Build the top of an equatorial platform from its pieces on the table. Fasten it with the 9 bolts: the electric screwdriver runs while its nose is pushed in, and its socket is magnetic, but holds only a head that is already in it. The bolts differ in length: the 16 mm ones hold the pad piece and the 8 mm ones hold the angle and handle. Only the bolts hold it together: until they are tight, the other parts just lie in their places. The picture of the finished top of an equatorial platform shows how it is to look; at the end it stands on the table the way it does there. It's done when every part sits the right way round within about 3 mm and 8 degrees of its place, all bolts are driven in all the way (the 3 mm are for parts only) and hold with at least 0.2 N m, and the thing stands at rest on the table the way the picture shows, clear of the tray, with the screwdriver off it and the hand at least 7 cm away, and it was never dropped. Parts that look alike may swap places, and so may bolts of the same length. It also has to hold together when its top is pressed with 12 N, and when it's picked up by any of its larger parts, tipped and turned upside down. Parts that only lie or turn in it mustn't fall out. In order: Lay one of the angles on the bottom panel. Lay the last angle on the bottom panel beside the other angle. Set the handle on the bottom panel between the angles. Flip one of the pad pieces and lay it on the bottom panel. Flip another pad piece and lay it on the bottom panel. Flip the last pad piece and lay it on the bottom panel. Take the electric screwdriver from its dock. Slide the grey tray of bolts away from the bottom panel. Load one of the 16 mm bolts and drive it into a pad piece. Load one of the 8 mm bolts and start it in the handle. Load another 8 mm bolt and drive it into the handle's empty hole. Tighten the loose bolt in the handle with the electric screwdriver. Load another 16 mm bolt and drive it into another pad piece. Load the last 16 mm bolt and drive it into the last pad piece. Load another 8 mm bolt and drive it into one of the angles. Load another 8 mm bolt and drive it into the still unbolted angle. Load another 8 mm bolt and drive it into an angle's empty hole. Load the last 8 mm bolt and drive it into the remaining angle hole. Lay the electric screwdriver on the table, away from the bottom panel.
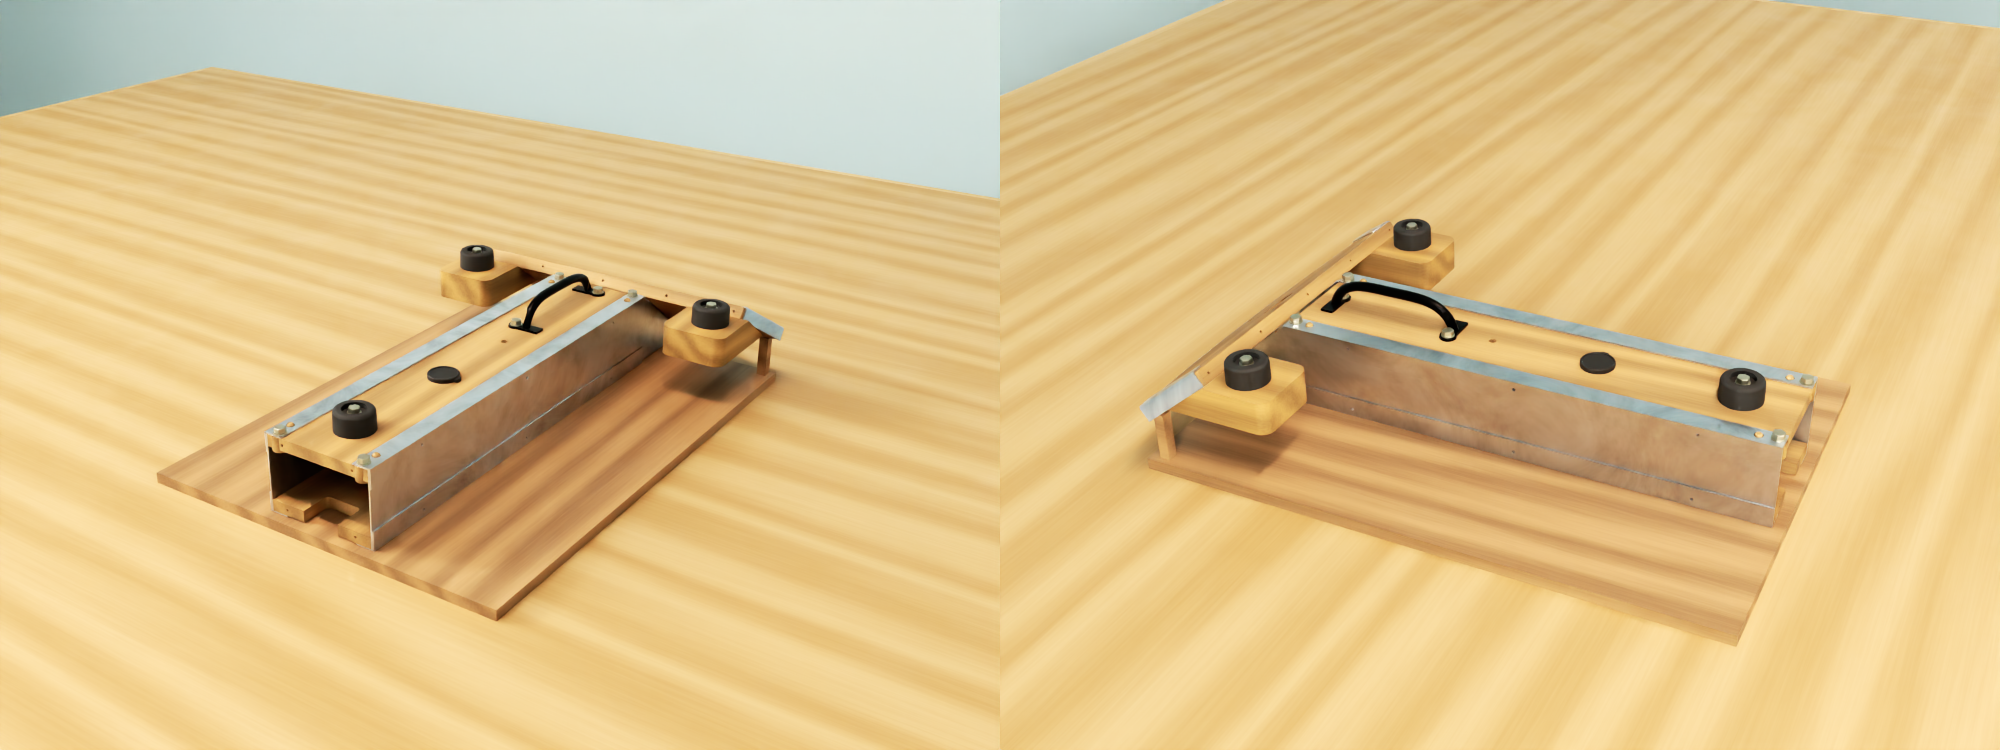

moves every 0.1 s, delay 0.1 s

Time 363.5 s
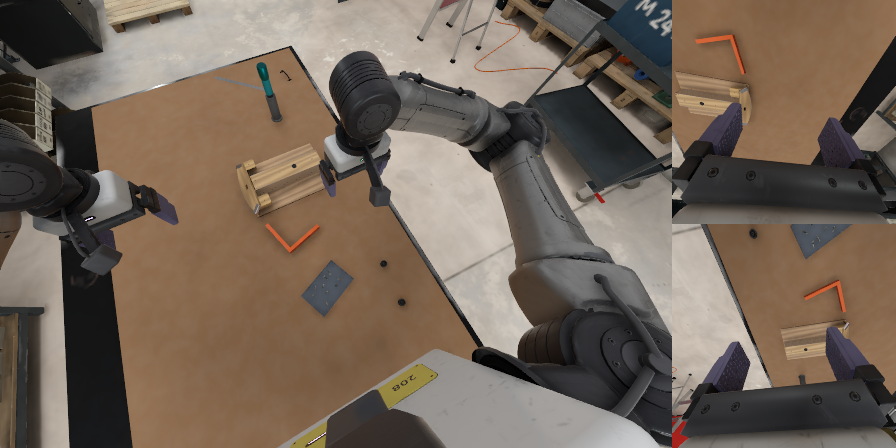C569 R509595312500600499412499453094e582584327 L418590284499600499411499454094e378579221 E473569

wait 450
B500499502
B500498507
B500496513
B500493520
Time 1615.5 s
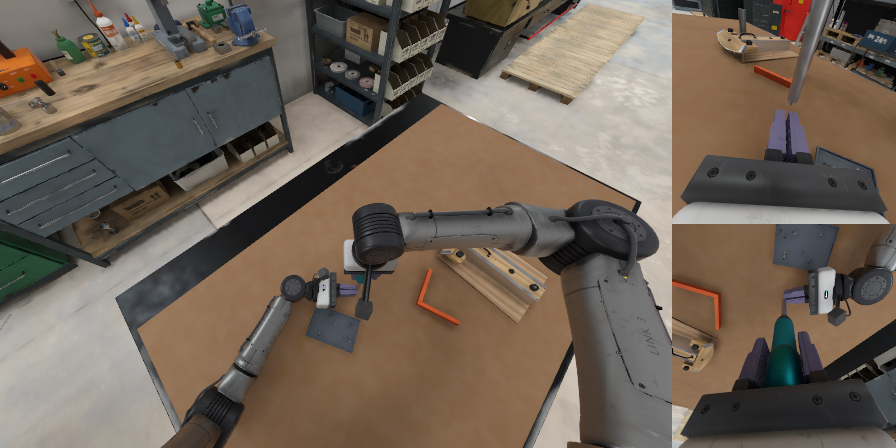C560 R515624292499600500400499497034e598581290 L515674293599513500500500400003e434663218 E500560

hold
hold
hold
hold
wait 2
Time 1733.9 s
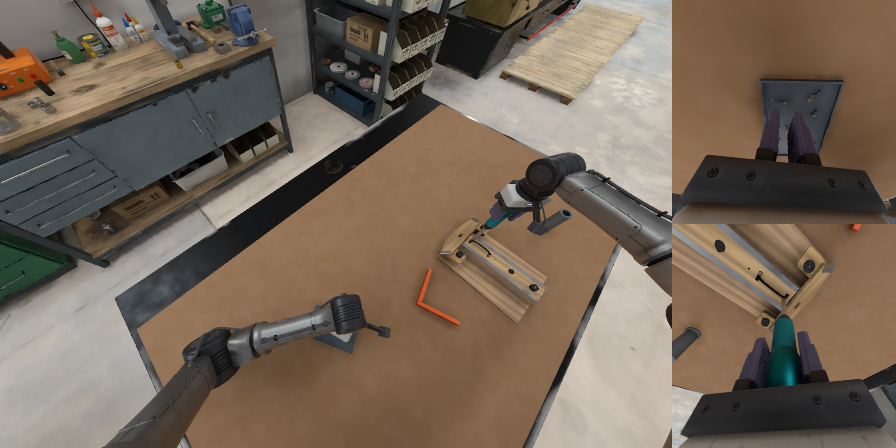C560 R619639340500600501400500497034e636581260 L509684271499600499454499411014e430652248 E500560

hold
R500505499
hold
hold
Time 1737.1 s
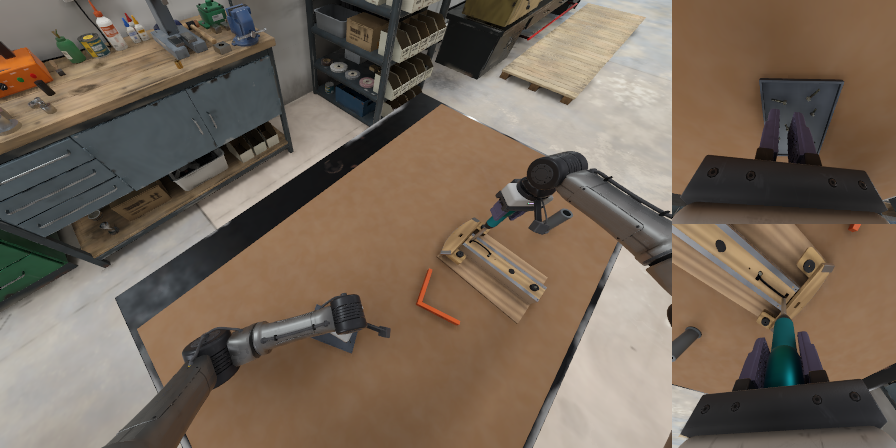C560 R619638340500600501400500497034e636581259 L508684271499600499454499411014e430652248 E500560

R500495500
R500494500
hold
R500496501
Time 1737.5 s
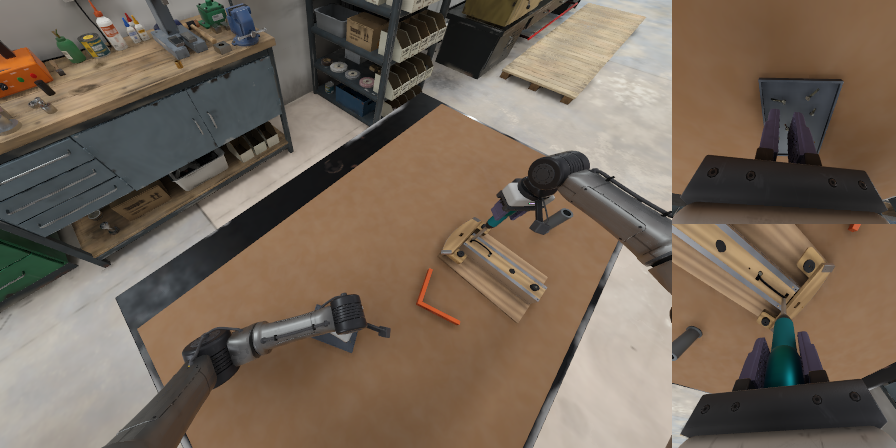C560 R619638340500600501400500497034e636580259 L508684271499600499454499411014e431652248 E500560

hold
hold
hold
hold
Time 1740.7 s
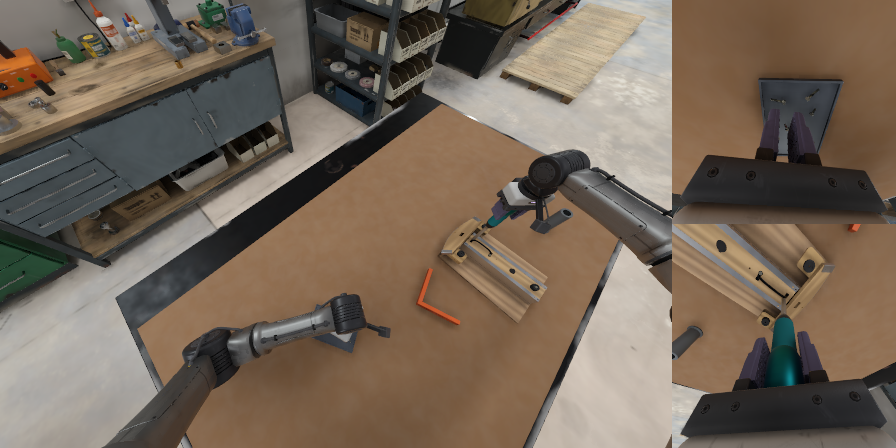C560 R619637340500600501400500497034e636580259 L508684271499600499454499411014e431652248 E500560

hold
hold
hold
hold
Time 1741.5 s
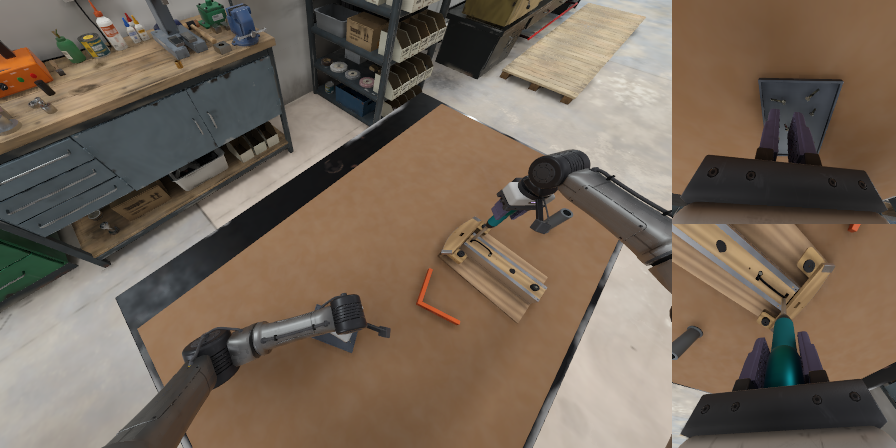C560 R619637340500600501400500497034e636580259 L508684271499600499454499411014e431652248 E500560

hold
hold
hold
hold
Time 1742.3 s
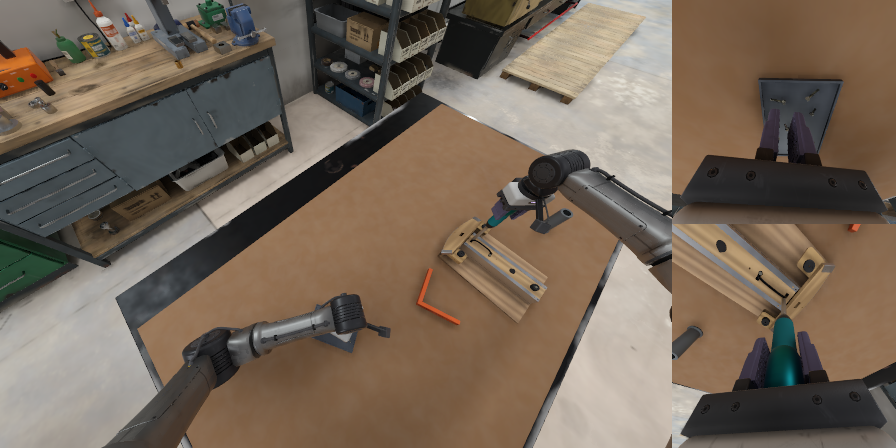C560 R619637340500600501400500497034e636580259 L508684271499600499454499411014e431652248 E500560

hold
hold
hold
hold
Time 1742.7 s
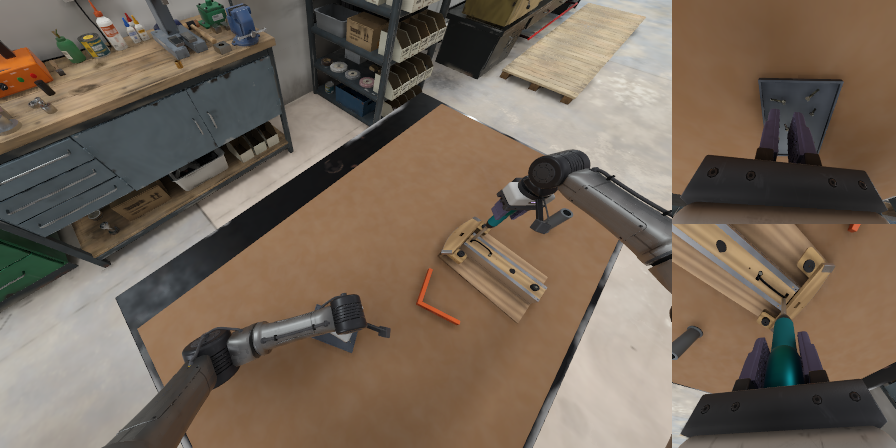C560 R619637340500600501400500497034e636580259 L508684271499600499454499411014e431652248 E500560

hold
hold
hold
hold
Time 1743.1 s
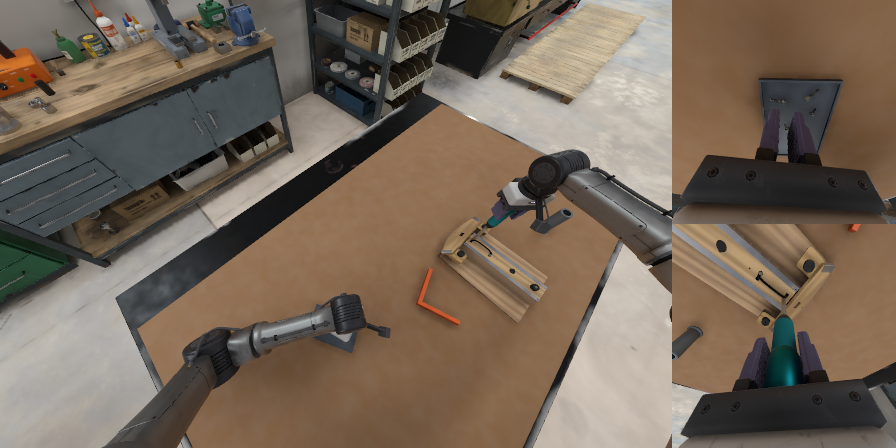C560 R619637340500600501400500497034e636580259 L508684271499600499454499411014e431652248 E500560

hold
hold
hold
hold
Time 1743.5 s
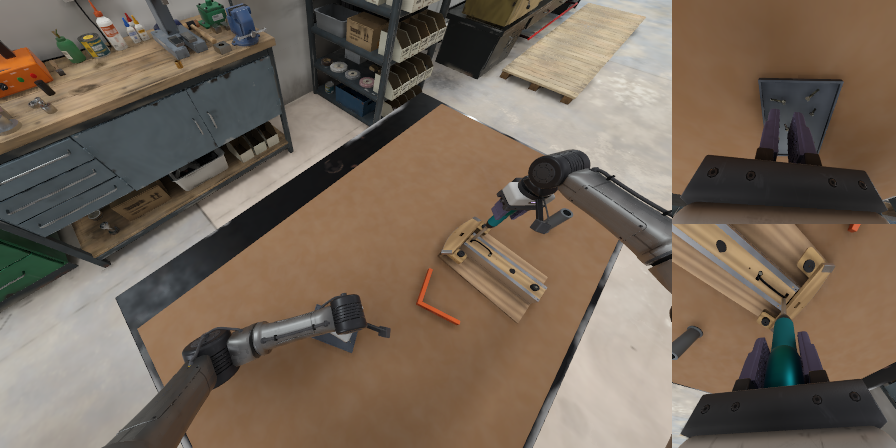C560 R619637340500600501400500497034e636580259 L508684271499600499454499411014e431652248 E500560

hold
hold
hold
hold
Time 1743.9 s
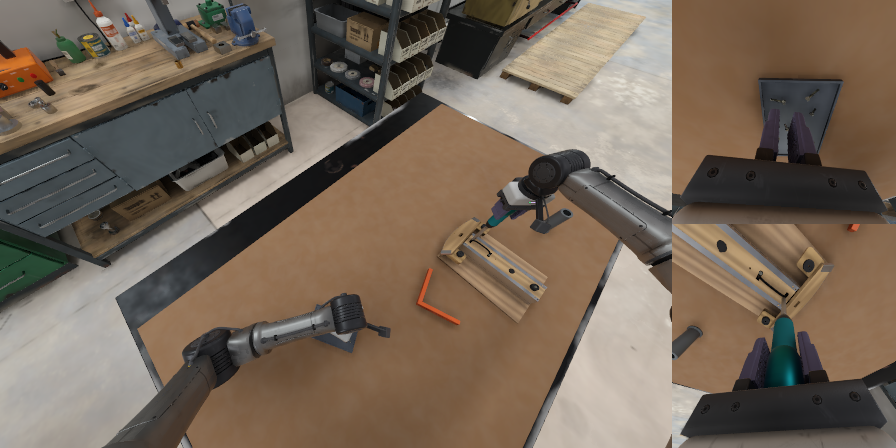C560 R619637340500600501400500497034e636580259 L508684271499600499454499411014e431652248 E500560

hold
hold
hold
hold
hold
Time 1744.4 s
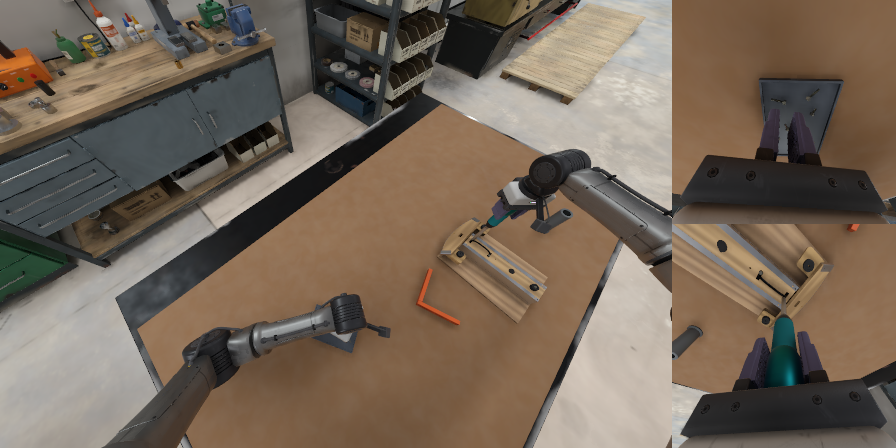C560 R619637340500600501400500497034e636580259 L508684271499600499454499411014e430652248 E500560

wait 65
R500500500
hold
R501501500
R501501500
R501501500
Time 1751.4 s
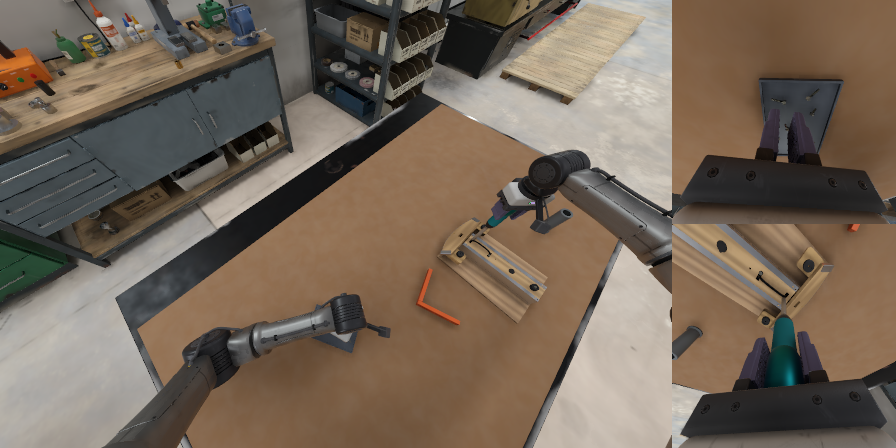C560 R619638340500600501400500497034e636580259 L508684271499600499454499411014e430652248 E500560

R500501500
R500502501
R500503500
R503503499500500502500
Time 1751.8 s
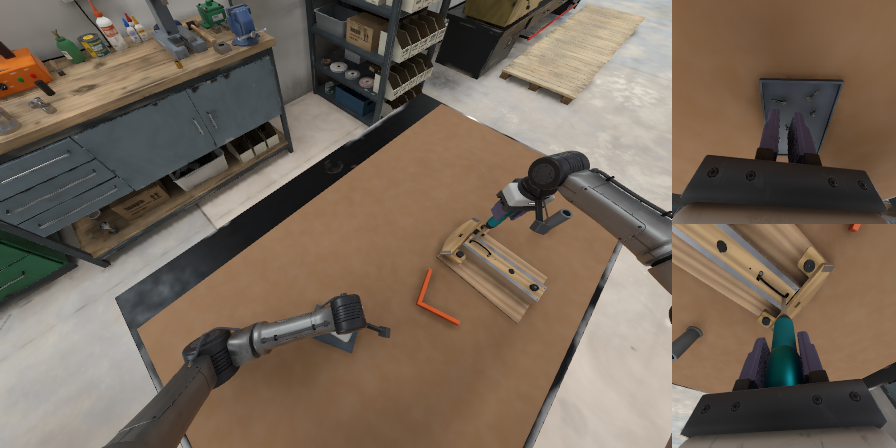C560 R619638340500600501400500497034e636581259 L509684271499600499454499411014e430652248 E500560

R508502499501500505500
R510502498500500507500
R511500498500500508500
R512501499500501508500
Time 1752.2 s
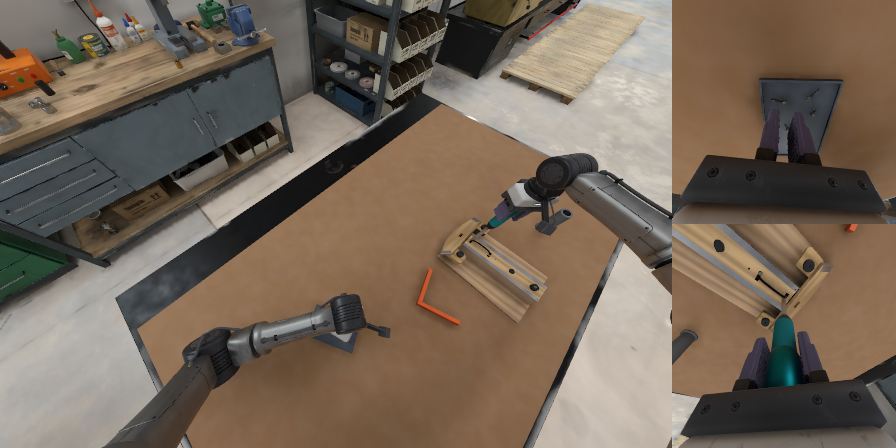C560 R622638340492600501400492497034e637581258 L509684271499600499454499411014e431652248 E500560

R512502499500501509500
R512503499500500509500
R512503499500500509500
R512503499500500508500
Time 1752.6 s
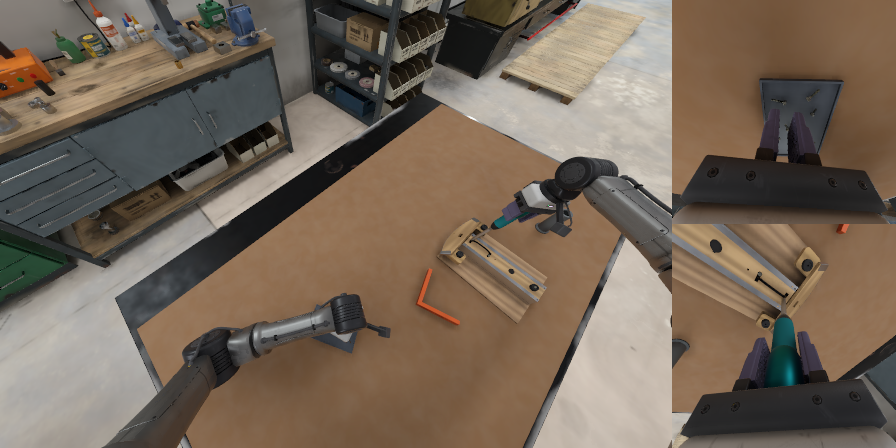C560 R627639339478598502402478497034e638583257 L509684271499600499454499411014e430652248 E500560

R511503500500500508500
R512504500500500508500
R512505499501500509500
R511504499501500508500
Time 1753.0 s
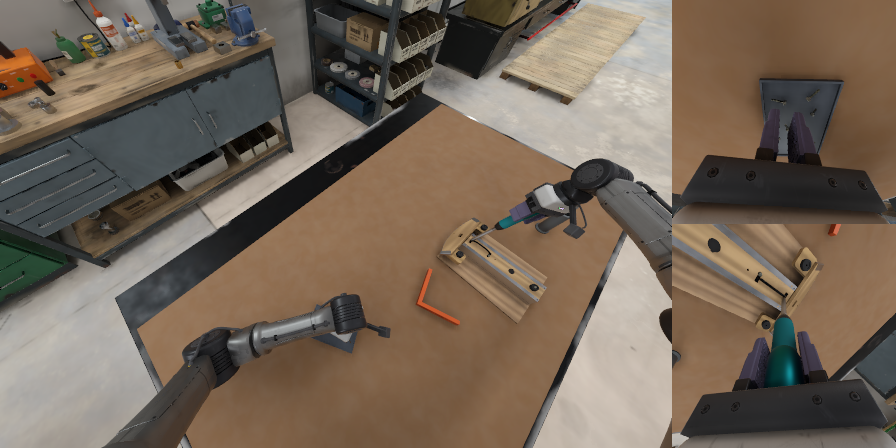C560 R633640339465594502406465497034e636585258 L509684271499600499454499411014e430652248 E500560

R509502499500500506500
R506500499500500504500
R503497499
R500493500499500499500
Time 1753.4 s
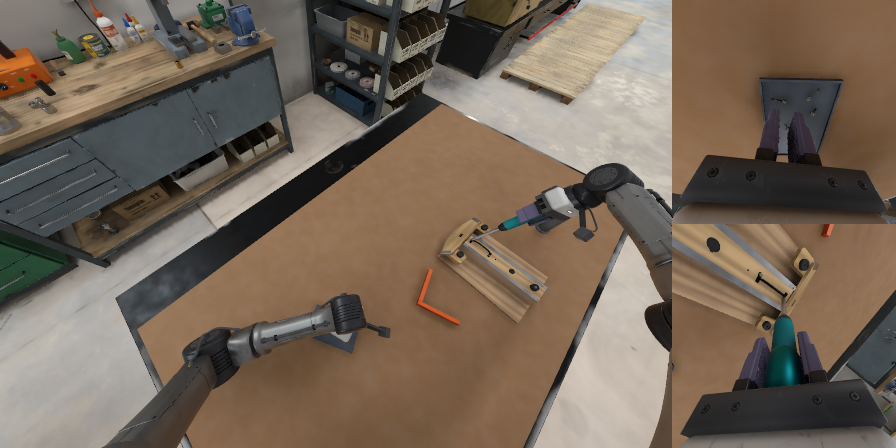C560 R637642339456590503410456497034e635587259 L508684271499600499454499411014e431652248 E500560

R497490500499500498500
R496490500500499497500e505491496
R497491500
R499494500500500499500
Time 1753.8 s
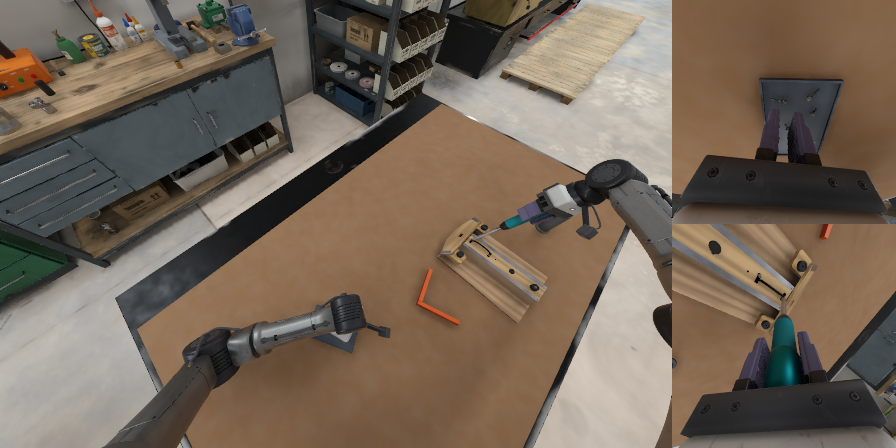C560 R636639339458591502409458497034e636585258 L508684271499600499454499411014e431652248 E500560

hold
hold
hold
R500499500
hold
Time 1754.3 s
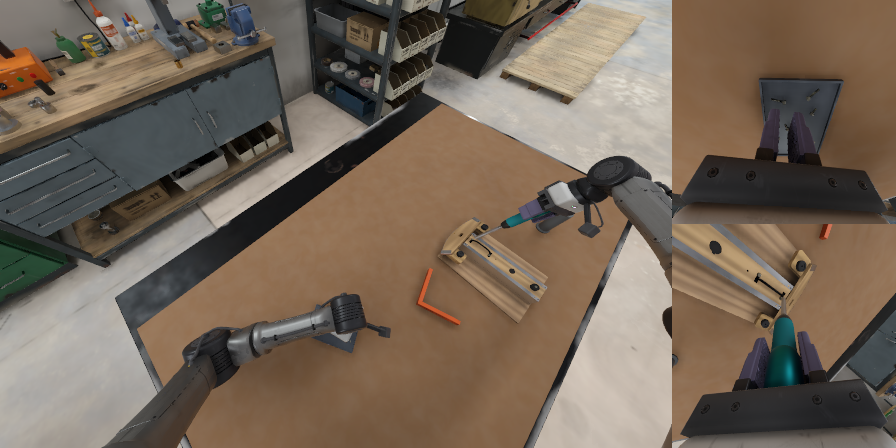C560 R636637339459591502409459497034e637584258 L509684271499600499454499411014e431652248 E500560

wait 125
R500499500
R499498498500500498500
R498496496500500495500
R496493492500500492500
R494491487499500488500
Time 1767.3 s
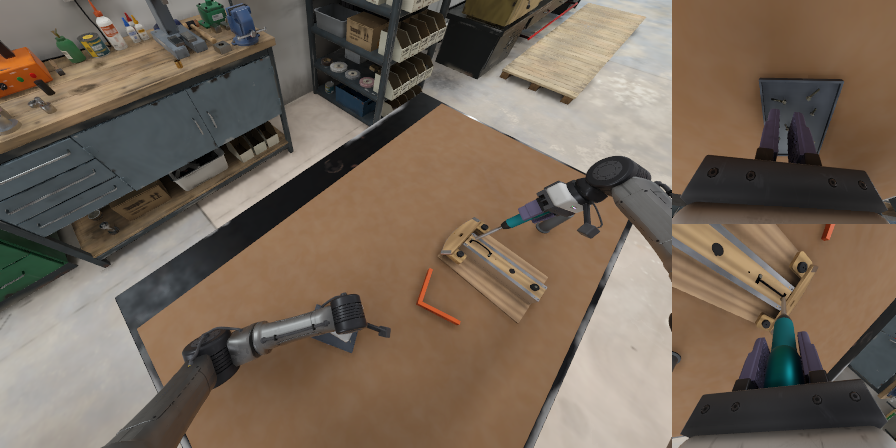C560 R635636338463593502407463497034e638583256 L508684271499600499454499411014e431652248 E500560

R492490483499500485500
R490490481499500484500
R491493481499500485500
R492497483499500487500
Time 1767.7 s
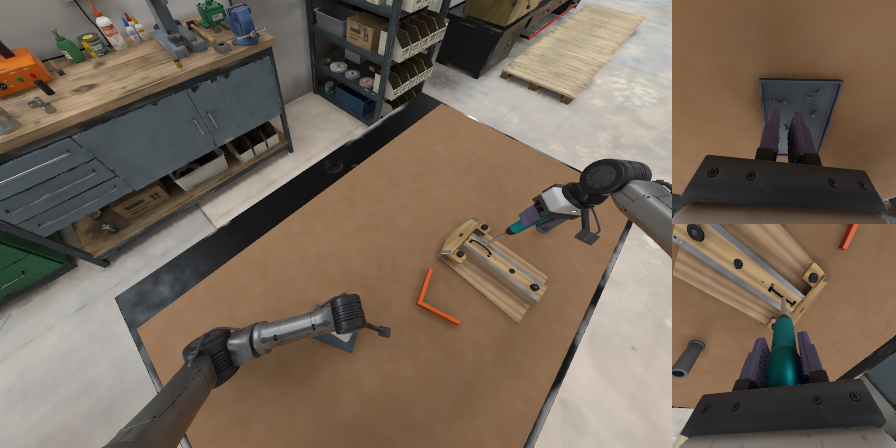C560 R631633331484599502401484497034e643579248 L508684271499600499454499411014e431652248 E500560

R494499487499500491500
R497500492500500495500
R498500496500500498500
hold
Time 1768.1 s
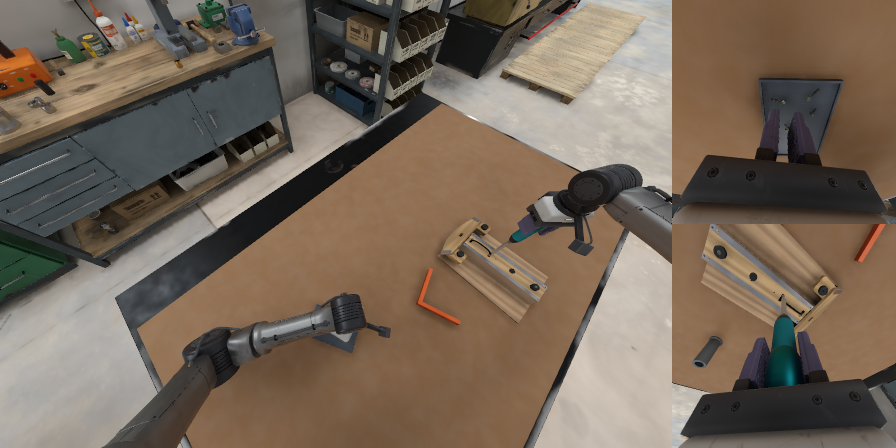C560 R628633325499600501400499497034e646577244 L508684271499600499454499411014e431652248 E500560

hold
hold
R501499501500500499500
hold
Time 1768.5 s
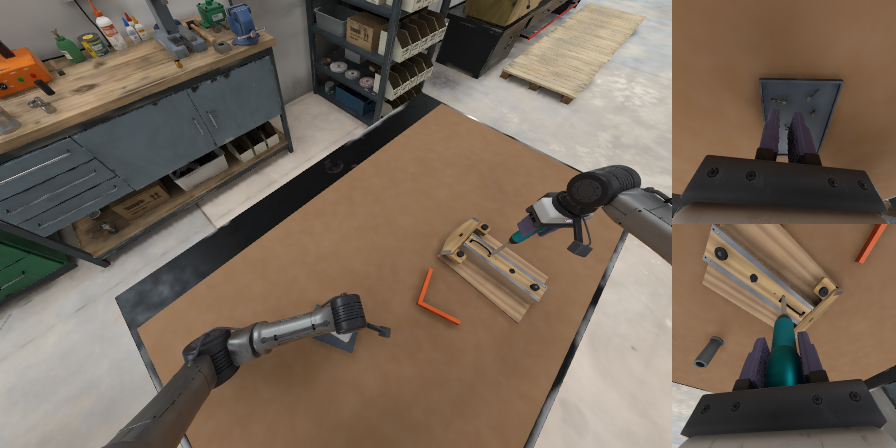C560 R628633324499600501400499497034e646577243 L508684271499600499454499411014e431652248 E500560

R500499500
hold
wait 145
R500501501
R500504501
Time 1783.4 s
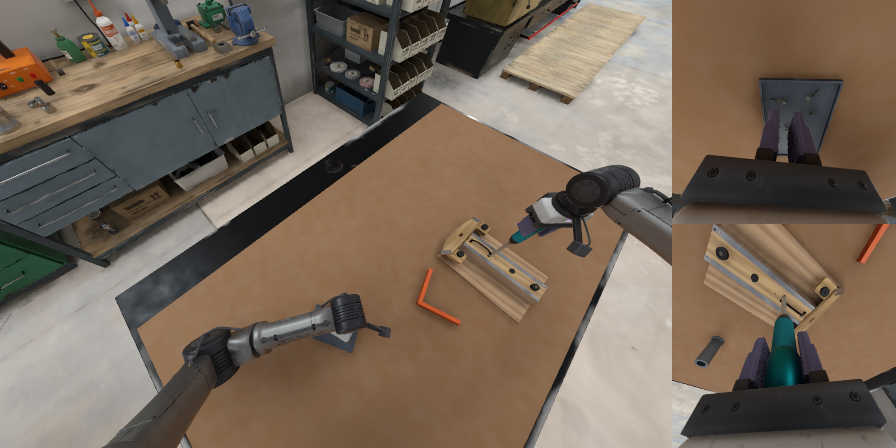C560 R628633324500600501400500497034e646577244 L508684271499600499454499411014e431652248 E500560

R500507502
R499507502
R499505501
R499503501
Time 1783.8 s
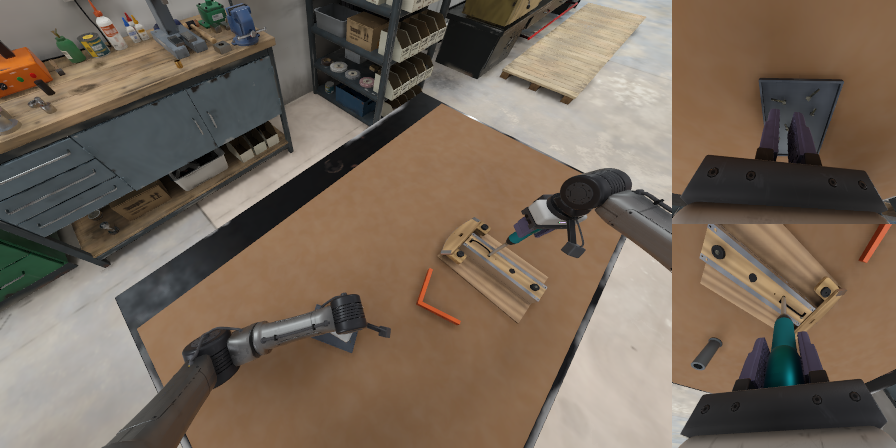C560 R628636325500600501400500497034e645578244 L508684271499600499454499411014e431652248 E500560

R500503501
hold
R501501500
hold
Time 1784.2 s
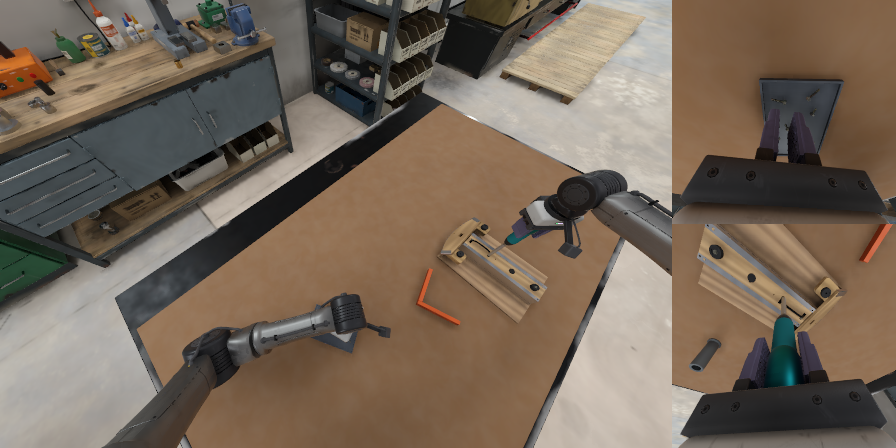C560 R628637325500600501400500497034e645579245 L509684271499600499454499411014e431652248 E500560

hold
hold
hold
hold
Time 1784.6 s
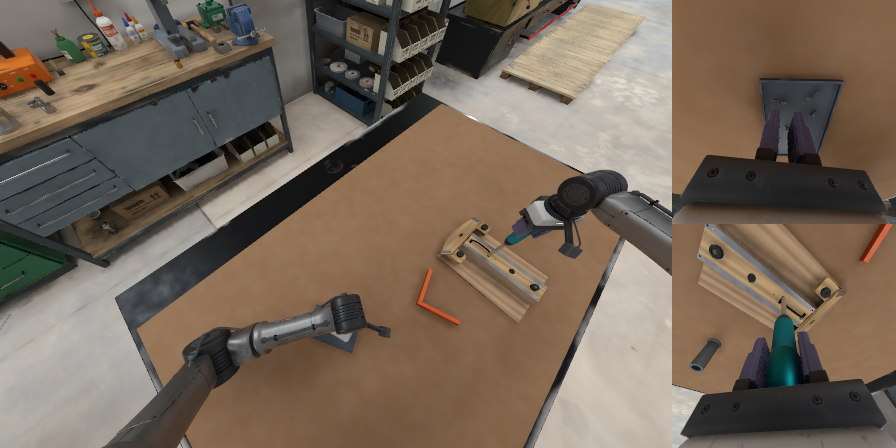C560 R628637325500600501400500497034e645579245 L509684271499600499454499411014e430652248 E500560

hold
hold
hold
hold
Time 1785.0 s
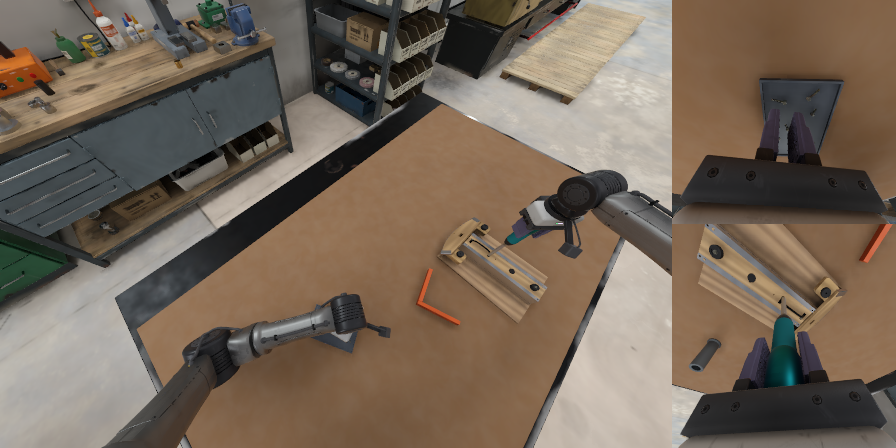C560 R628637325500600501400500497034e645579245 L509684271499600499454499411014e430652248 E500560

hold
hold
hold
hold
